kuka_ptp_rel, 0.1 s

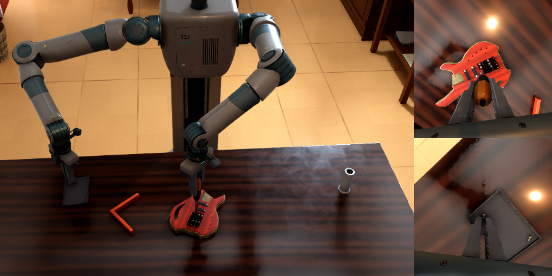R joints 33 82 -59 110 -107 68 -104, 422 -537 25, 0 0 -100, 73 68 0, 8. L joints 107 1 -126 82 -65 60 118, 632 -45 175, 1 0 -100, 76 -65 0, 27. Torso joints 729. Base. Camera 1805 -134 1547, -72 7 -69, 8 100 3

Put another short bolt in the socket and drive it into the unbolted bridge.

R: PTP_REL {A1 -0.05, A2 -0.10, A3 -0.07, A4 -0.06, A5 -0.06, A6 -0.06, A7 -0.71}
R: GRIP(9.0)
L: GRIP(0.0)
